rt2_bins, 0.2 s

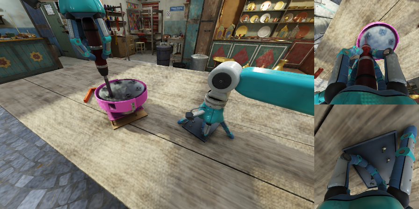R 444 -131 -1, 1 0 -100, 97 -25 1, 0, tips 0 -7 108, 92 0 112, 0 6 108, -92 0 112. L 447 204 258, 1 -4 -100, 34 94 -4, 23, tips 0 18 122, 20 0 122, 0 -18 122, -16 0 123. Base. Head 7 37. Camera 162 11 317, 80 10 -60, 13 -99 0

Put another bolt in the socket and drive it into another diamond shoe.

0 128 128 133 128 128 128 255 128 128 128 126 128 130 128 127 129 130 128 129 128 128 128 128 128 128 239 128 128 128 128 128 128 128 128 128 128 128 128 128 128 128 128 128
